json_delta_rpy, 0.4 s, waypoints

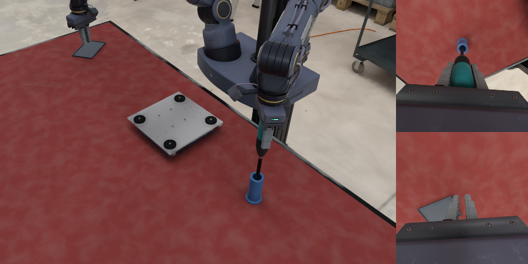R 526 -462 124, 0 0 -100, 94 33 0, 12. L 477 480 241, 0 0 -100, -58 -81 0, 35. Base. Camera 1029 912 872, -46 -58 -67, -79 62 0

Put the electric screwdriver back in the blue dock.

{"right": {"position": {"x": 0.1, "y": 0.1, "z": 0.0}}, "left": {"position": {"x": -1.1, "y": -0.6, "z": -46.6}, "rotation": {"roll": 0.1, "pitch": 0.1, "yaw": 0.0}, "grip": 0.01}, "base": {"forward": 0.0, "left": -0.1, "turn_left": 0.0}}
